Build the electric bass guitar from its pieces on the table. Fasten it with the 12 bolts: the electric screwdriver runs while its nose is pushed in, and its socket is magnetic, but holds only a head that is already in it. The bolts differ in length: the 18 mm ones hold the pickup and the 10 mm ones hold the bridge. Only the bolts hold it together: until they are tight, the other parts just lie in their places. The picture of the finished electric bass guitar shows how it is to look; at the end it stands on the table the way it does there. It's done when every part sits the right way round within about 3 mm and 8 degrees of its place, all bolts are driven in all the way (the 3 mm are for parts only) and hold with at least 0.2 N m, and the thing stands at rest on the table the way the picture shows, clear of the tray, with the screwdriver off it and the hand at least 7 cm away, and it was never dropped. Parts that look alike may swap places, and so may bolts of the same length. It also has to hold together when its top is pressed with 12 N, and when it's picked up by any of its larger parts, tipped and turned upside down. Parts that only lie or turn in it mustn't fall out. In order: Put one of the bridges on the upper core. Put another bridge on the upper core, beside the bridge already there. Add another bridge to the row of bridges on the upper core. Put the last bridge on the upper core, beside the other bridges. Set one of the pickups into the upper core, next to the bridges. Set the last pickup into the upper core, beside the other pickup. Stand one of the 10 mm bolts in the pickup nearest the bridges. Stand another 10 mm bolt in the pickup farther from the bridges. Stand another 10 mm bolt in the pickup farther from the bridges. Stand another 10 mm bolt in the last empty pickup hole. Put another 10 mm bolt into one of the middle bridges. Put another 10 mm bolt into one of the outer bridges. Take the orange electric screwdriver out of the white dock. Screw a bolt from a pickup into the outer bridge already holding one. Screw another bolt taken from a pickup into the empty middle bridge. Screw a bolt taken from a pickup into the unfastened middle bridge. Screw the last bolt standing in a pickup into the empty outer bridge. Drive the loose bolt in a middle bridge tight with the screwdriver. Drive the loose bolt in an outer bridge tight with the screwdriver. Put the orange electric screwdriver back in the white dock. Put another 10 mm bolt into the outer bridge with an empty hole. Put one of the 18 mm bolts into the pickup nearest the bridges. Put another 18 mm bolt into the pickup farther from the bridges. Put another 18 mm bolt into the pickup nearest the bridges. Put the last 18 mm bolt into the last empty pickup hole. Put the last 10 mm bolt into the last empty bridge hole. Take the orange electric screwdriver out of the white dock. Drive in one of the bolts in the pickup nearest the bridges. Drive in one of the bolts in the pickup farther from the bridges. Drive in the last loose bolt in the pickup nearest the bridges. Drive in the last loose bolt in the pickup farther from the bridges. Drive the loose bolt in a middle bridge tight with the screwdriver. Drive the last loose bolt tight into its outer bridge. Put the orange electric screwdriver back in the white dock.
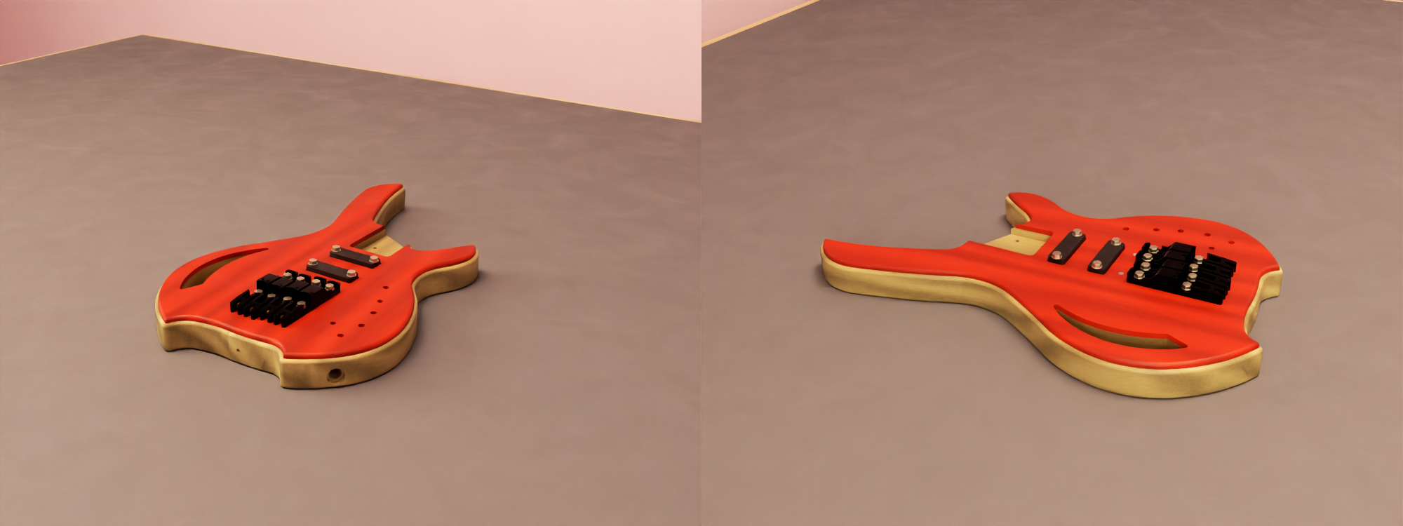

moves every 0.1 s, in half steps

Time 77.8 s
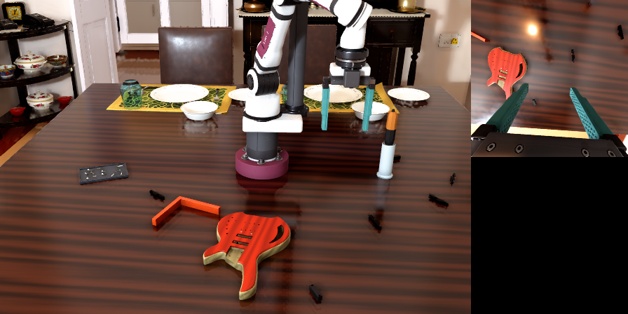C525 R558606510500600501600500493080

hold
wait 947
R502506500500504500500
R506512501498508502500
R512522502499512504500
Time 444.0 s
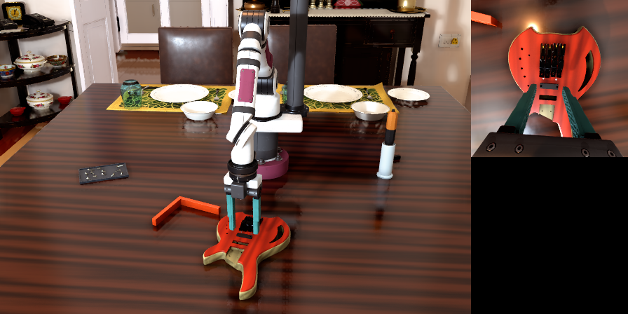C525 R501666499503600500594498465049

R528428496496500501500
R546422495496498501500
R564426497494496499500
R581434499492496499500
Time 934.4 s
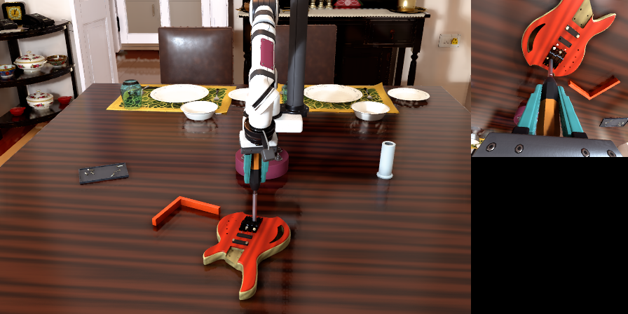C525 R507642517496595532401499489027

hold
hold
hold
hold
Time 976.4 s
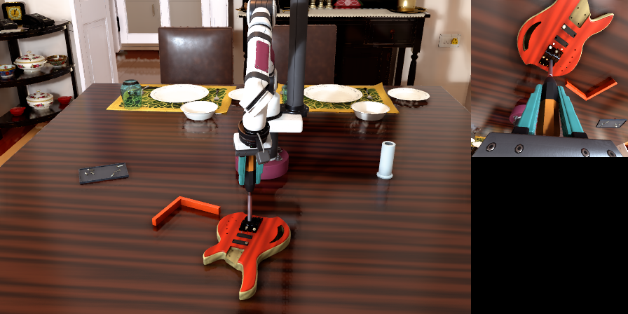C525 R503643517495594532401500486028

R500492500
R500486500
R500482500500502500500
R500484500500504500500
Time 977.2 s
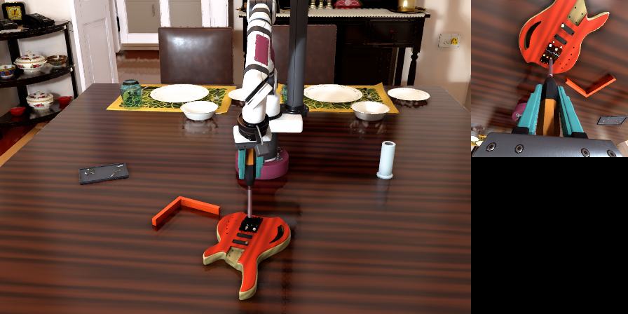C525 R503639517496595532401500489028

hold
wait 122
R499498496
R499496490
R497496480
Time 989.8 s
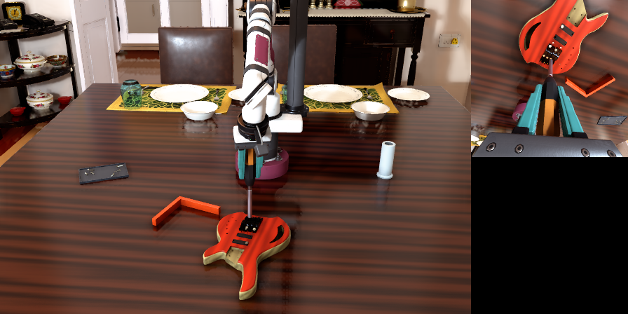C525 R503638516497595532401500489028

R495496466
R495496454
R496498444
R496500442
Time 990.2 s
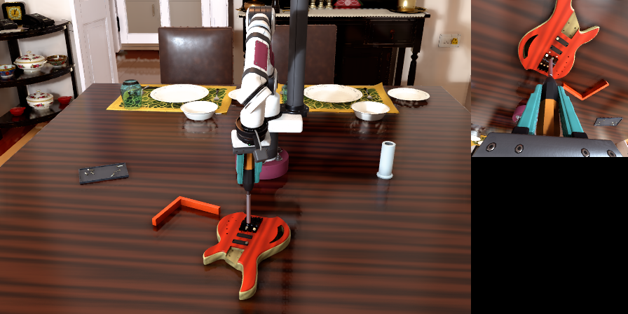C525 R502638507497594533401500489028

R497502448
R495504454
R496506460
R496508470
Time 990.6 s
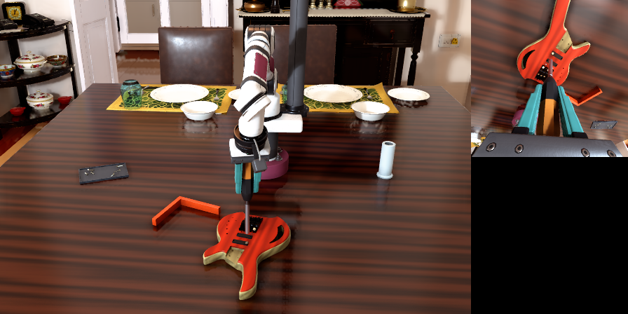C525 R501638497497594533401500489028

R497510482
R499510490
R499508496
R500506498
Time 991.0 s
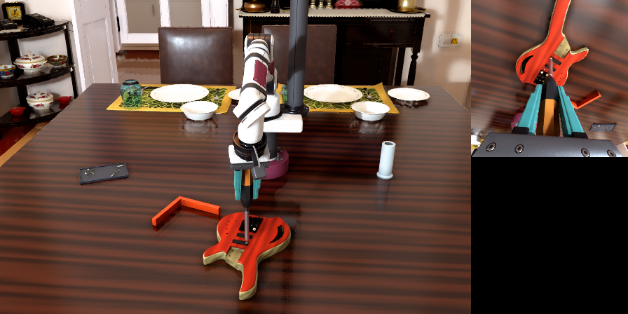C525 R501641495497595532401500489028

R500508500
R500508500
R500506500
R500508500
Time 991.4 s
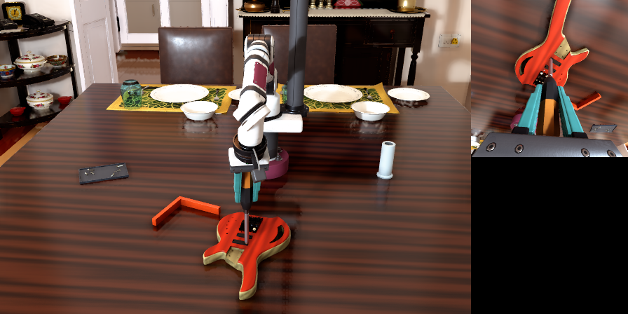C525 R501642495496595532401500489028

R502512500
R502512500
hold
hold
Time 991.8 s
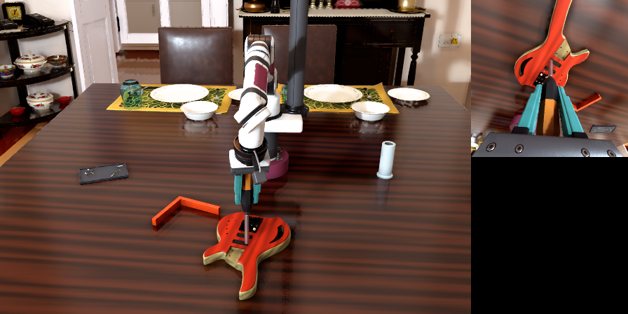C525 R501643495496595532401500489028

hold
R500504502
R500498502
R500496502
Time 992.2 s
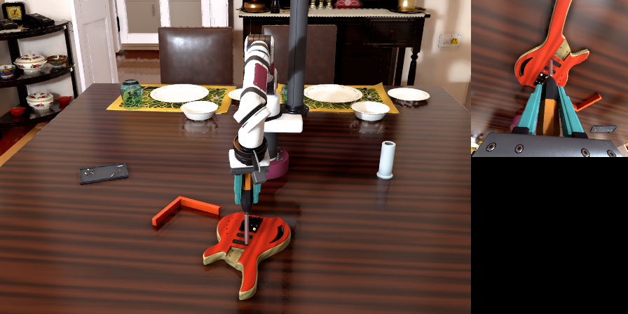C525 R501643495496595532401500489028

hold
hold
hold
hold
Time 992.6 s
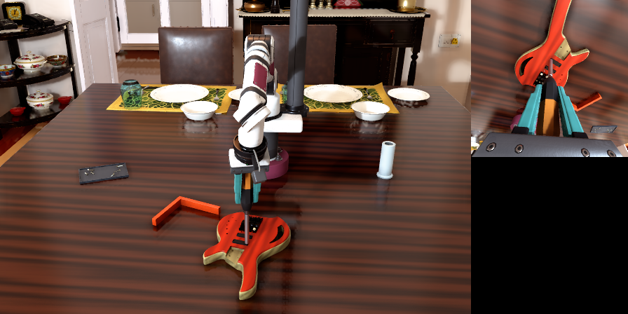C525 R501643495496595532401500489028

hold
hold
hold
hold
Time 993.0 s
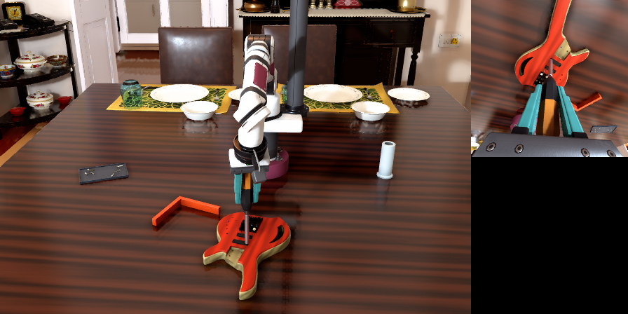C525 R501643495496595532401500489028

hold
hold
hold
hold
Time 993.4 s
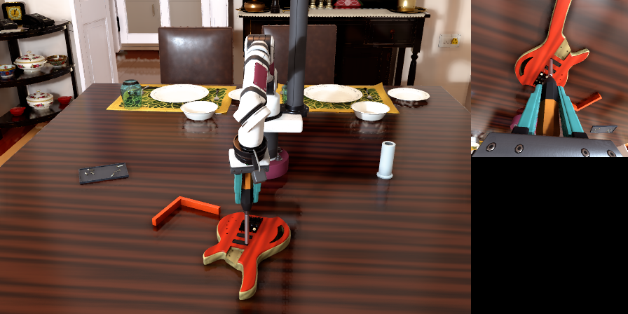C525 R501643495496595532401500489028

hold
hold
hold
hold
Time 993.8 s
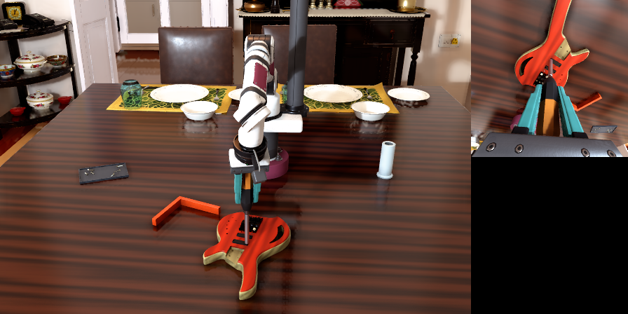C525 R501643495496595532401500489028

hold
hold
hold
hold
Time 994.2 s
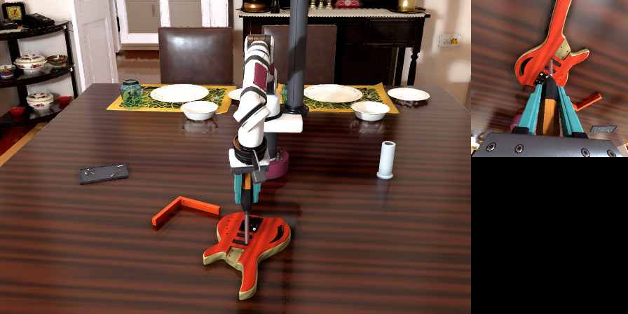C525 R501643495496595532401500489028

hold
hold
hold
hold
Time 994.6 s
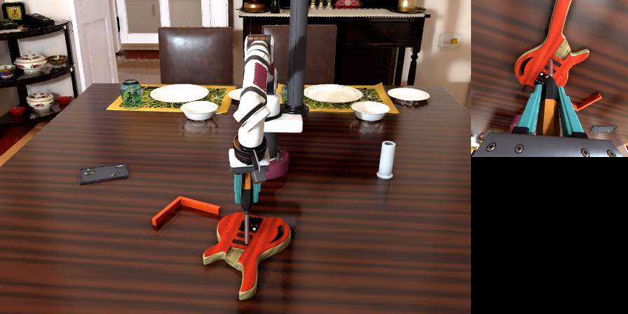C525 R501643495496595532401500489028

hold
hold
hold
hold
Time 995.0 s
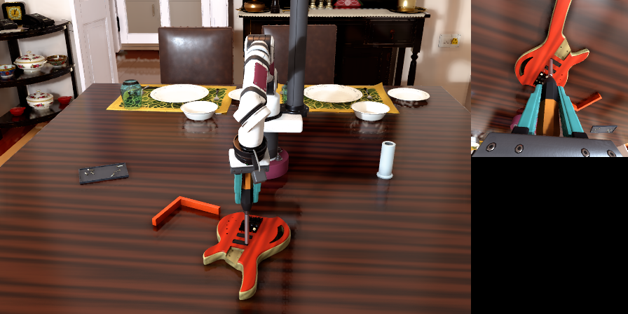C525 R501643495496595532401500489028

hold
hold
hold
hold
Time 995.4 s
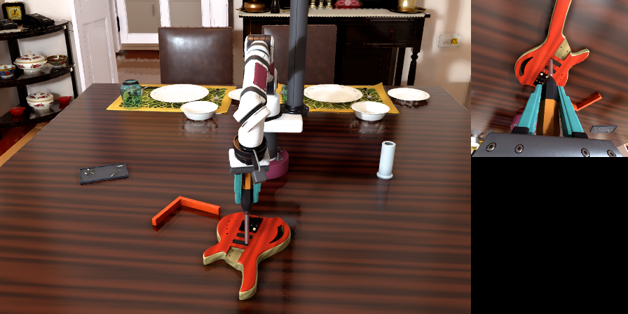C525 R501643495496595532401500489028

hold
hold
hold
hold
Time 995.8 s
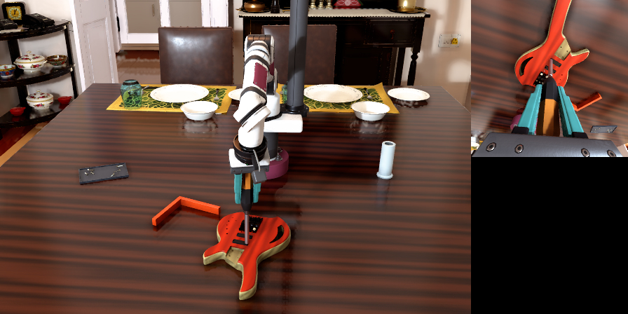C525 R501643495496595532401500489028

hold
hold
hold
hold
